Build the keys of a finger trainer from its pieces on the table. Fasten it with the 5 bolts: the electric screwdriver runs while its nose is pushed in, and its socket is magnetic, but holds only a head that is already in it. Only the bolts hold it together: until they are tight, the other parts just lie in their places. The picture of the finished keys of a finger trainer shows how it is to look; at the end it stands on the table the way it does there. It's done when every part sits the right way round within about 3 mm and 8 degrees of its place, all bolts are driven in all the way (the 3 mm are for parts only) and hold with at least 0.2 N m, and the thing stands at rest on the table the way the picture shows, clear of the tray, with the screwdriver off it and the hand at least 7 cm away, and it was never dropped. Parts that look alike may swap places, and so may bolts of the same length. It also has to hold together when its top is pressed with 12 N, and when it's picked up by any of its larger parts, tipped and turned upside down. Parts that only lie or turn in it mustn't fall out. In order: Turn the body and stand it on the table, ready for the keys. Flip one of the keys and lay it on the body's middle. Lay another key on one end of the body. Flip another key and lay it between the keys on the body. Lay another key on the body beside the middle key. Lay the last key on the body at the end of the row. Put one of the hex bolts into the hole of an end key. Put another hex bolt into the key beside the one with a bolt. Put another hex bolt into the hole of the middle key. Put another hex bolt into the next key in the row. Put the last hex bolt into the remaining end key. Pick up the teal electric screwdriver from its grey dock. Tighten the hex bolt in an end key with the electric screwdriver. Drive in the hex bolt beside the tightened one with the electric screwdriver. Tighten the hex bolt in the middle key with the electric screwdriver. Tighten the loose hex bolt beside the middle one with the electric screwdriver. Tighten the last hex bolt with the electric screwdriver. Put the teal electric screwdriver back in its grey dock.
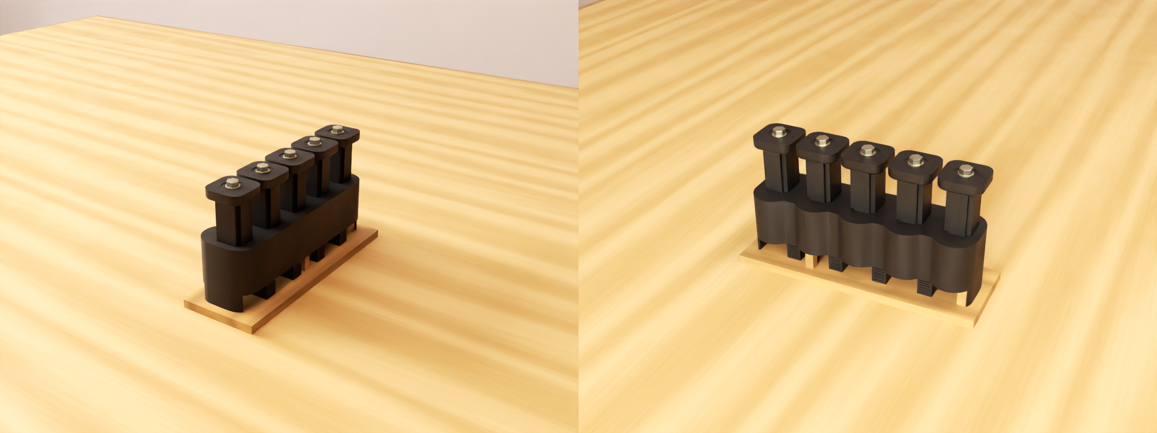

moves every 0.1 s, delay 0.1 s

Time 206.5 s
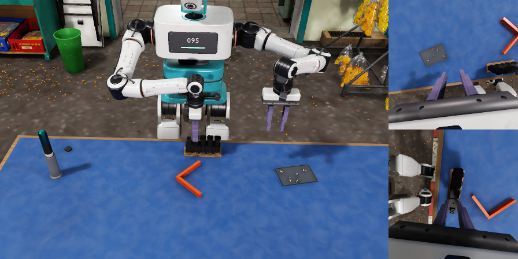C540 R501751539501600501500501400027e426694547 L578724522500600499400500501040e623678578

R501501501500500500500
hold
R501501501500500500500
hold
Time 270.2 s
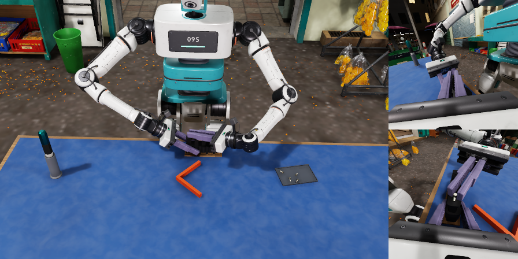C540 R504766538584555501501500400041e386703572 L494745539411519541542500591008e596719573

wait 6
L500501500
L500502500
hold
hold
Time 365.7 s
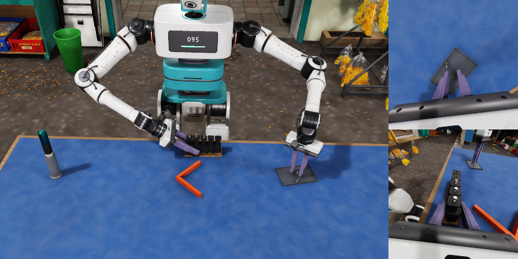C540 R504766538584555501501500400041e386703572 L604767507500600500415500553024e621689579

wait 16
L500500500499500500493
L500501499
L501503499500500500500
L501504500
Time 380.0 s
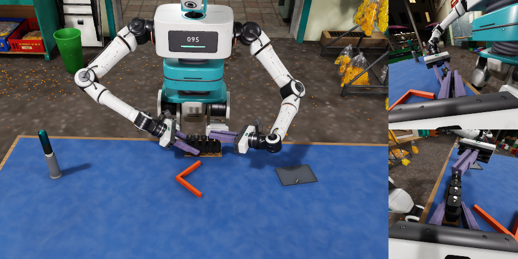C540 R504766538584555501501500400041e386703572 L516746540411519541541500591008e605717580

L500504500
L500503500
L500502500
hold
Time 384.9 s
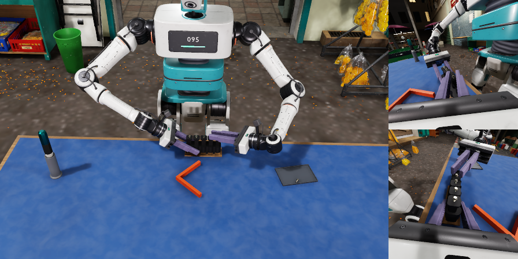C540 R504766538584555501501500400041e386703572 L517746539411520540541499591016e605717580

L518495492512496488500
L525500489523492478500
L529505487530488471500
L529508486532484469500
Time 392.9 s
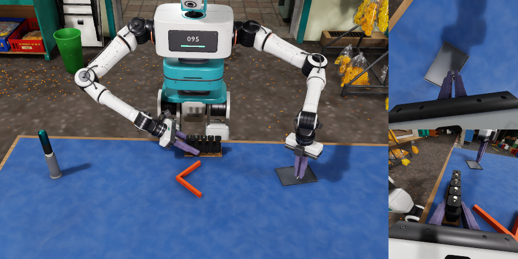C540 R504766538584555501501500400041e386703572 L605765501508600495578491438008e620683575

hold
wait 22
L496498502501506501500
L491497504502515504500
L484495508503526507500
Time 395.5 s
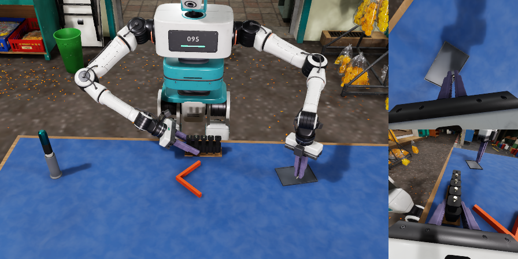C540 R504766538584555501501500400041e386703572 L605765501507600495576492435008e620683576

L478493512505537510500
L474491514504543513500
L473490513502545515500
L473491514499545515500
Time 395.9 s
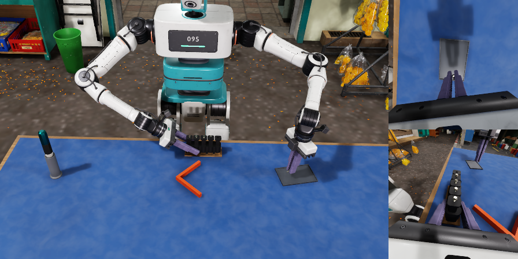C540 R504766538584555501501500400041e386703572 L596762506491600501534504406008e621683576

L473490513497545517500
L474490514495544518500
L473491514493543519500
L473492515490542520500
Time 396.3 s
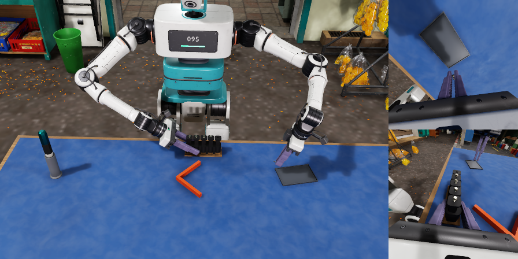C540 R504766538584555501501500400041e386703572 L584757511470595510466499406008e621684577

L473491515488541521500
L473490515486540522500
L472491514484539523500
L472492515481539525500
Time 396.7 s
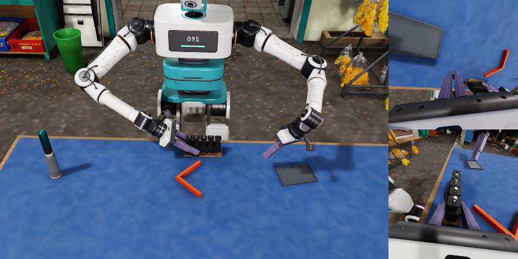C540 R504766538584555501501500400041e386703572 L571753518451585519422467447008e621687577

L472492515479539527500
L472491514477536528500
L472491513476533528500e496510500
L473491514475530528500
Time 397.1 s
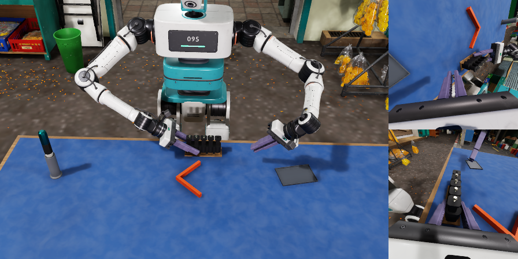C540 R504766538584555501501500400041e386703572 L558750524434570527430430511008e619692578

L473491514474528528500
L473490514472525529500
L473490514471523530500
L474490515470521530500
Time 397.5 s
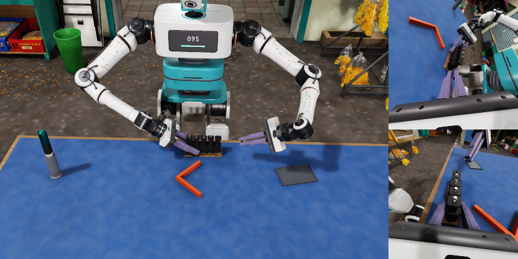C540 R504766538584555501501500400041e386703572 L546746530421552534478426563008e617698579

L474490515469519531500
L474491514469516531500
L474492513470514529500
L478497512476510523500
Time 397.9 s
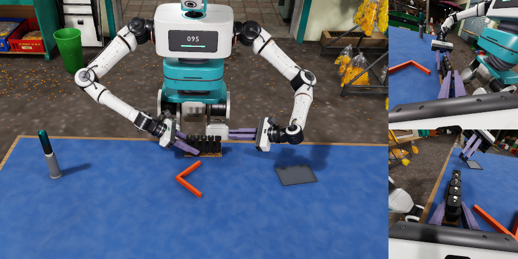C540 R504766538584555501501500400041e386703572 L534741536413531538527466590008e614707581

L482504510484506515500
L487507506492502508500
L492507503
L497505502500500500500
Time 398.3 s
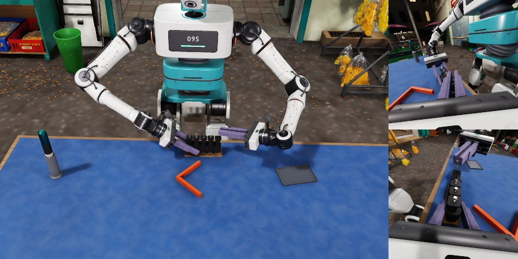C540 R504766538584555501501500400041e386703572 L525742540411520540541500591008e610714583

hold
hold
hold
hold
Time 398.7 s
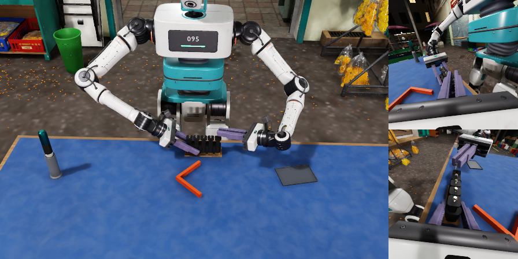C540 R504766538584555501501500400041e386703572 L525743541411520540541500591008e609714583

hold
hold
hold
hold
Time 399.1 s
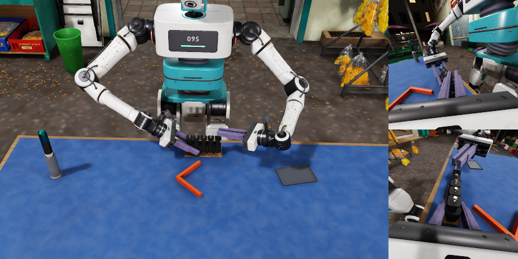C540 R504766538584555501501500400041e386703572 L525743541411520540541500591008e609714583

hold
hold
hold
hold
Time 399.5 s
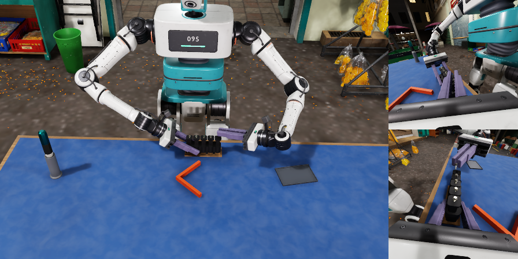C540 R504766538584555501501500400041e386703572 L525743540411520540541500591008e609714583

hold
hold
hold
hold
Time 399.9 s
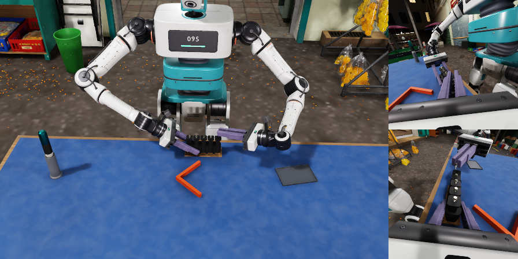C540 R504766538584555501501500400041e386703572 L525743540411520540541500591008e609714583

hold
hold
hold
hold
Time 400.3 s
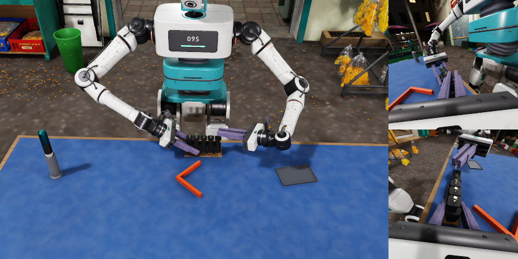C540 R504766538584555501501500400041e386703572 L525743540411520540541500591008e609714583

hold
hold
hold
hold
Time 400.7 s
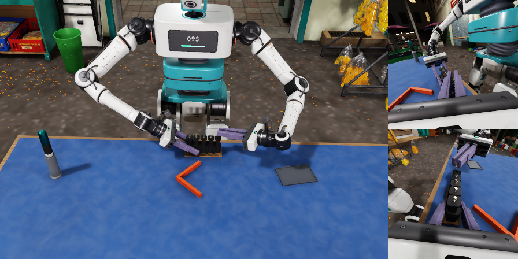C540 R504766538584555501501500400041e386703572 L525743540411520540541500591008e609714583

hold
hold
hold
hold
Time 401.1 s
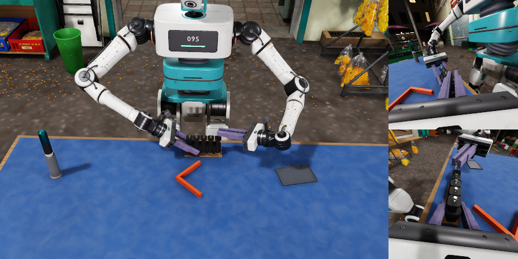C540 R504766538584555501501500400041e386703572 L525743540411520540541500591008e609714583

hold
hold
hold
hold
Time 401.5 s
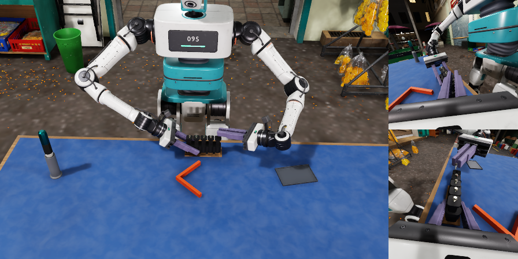C540 R504766538584555501501500400041e386703572 L525743540411520540541500591008e609714583

hold
hold
hold
hold
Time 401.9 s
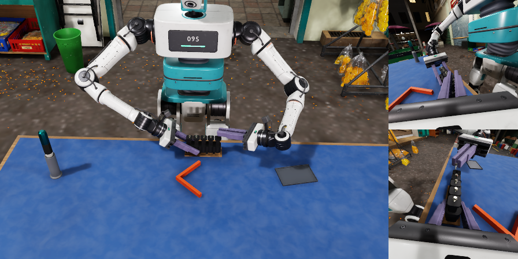C540 R504766538584555501501500400041e386703572 L525743540411520540541500591008e609714583

hold
hold
hold
hold
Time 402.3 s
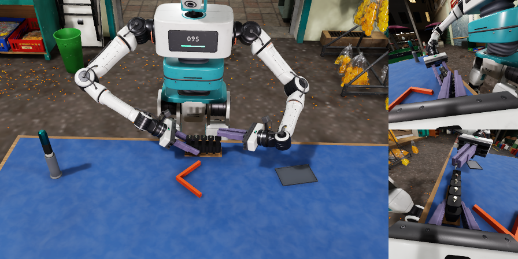C540 R504766538584555501501500400041e386703572 L525743540411520540541500591008e609714583

hold
hold
hold
L499501498
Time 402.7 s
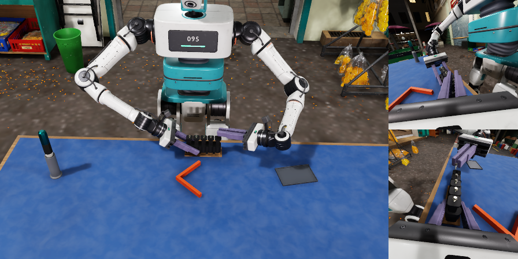C540 R504766538584555501501500400041e386703572 L525743540411520540541500591008e609714583

L499501497
L499501497
L499502498
L499503498
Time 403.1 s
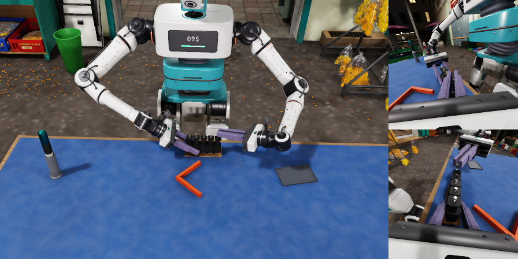C540 R504766538584555501501500400041e386703572 L524743540411520541541500591008e608714582

L500504499
L500504500
L500505500
L500504500
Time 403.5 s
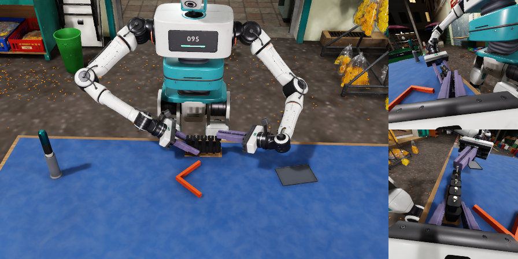C540 R504766538584555501501500400041e386703572 L524745539411520541541500591008e608715581

L500504500
L500504500
L500504500
hold
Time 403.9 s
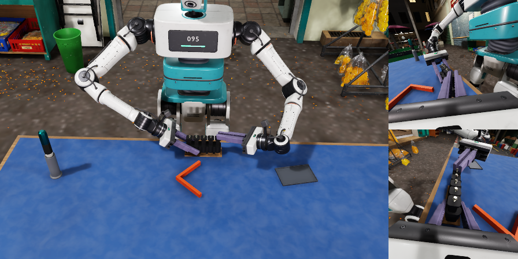C540 R504766538584555501501500400041e386703572 L524747539411520540541500591008e607716581

hold
hold
L500502501
hold
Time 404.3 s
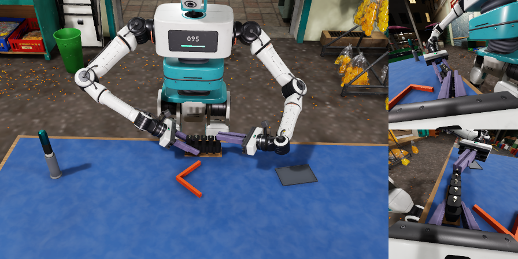C540 R504766538584555501501500400041e386703572 L524747539411519540541500591008e607716581

hold
hold
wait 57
R500500500500500500531 L500502500500500499515
L500502500500500499508
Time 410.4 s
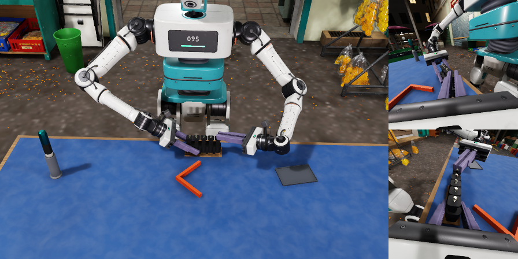C540 R504766538584555501501500400041e386703572 L524747539411519540541500591008e607716581

hold
hold
hold
hold
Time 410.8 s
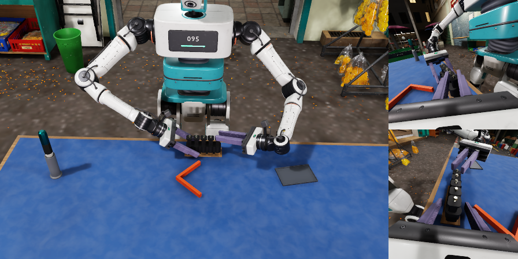C540 R504766538584555501501500400072e386703572 L524747539411519540541500591017e607716581

hold
R499496500 L502500500
R497490500 L504497498500500499540
R493481501 L506495496499499498540
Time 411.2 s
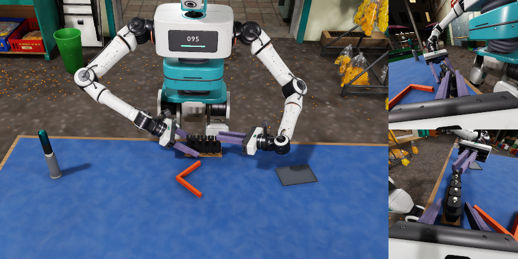C540 R504765538584555501501500400072e386702572 L525747539411520540541499591016e607716581

R489472501 L507495494498497495540
R486465500 L507504494496491488540
R485462500500500500492 L506515494495485482536
R484461499502501501500 L507520499495481481500
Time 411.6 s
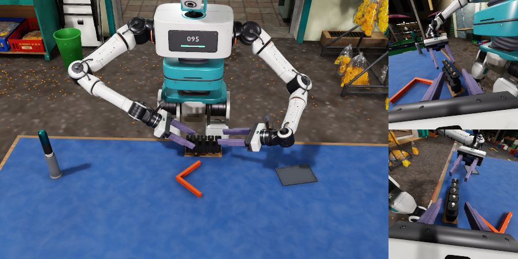C540 R498751538584555500500500400072e380696574 L528747536411533530532498595056e612712584

R481462497505502503500 L509519503495479484500
R477461496508505505500 L509513505497481489500
R474459495510507507500 L508507505498486493500
R472459494511508509500 L505503503499493497500
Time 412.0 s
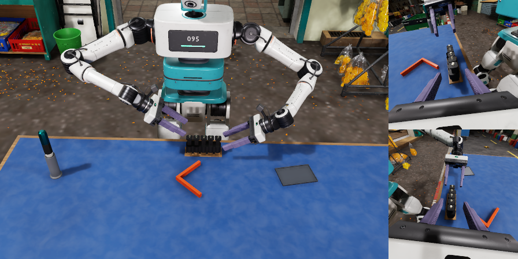C540 R489734537580560500494508400064e374685577 L531754538415553503503500600076e624702598

R471459493512509509500e493469505
R470458491512510509500
R469457490511510509500 L500500500500500500500
R468457490511510510500
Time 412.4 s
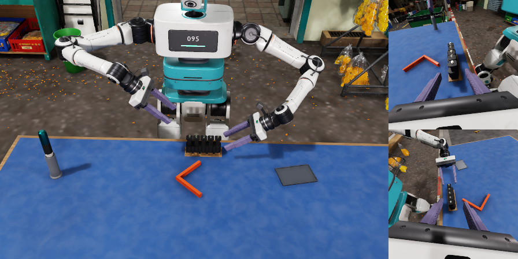C540 R476715533571571500477523405064e370671580 L532755538416554499499500600076e626699601

R468457490510511509500
R466464490510511509500
R462474489510511509500
R458485487509511509500
